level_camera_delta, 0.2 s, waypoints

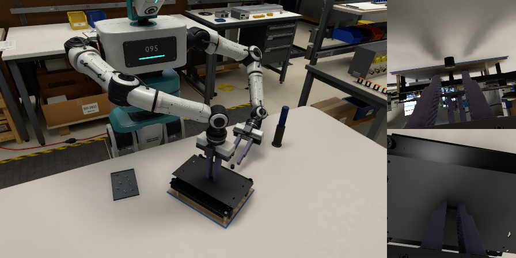R 86 698 713, -1 100 0, 81 1 -59, 17. L 189 739 855, -50 42 -76, 83 0 -55, 36. Base. Camera 782, 1 57 82, 100 -2 0

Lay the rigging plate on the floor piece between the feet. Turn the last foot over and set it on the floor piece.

R501497500500500500483 L500501500 B500500500
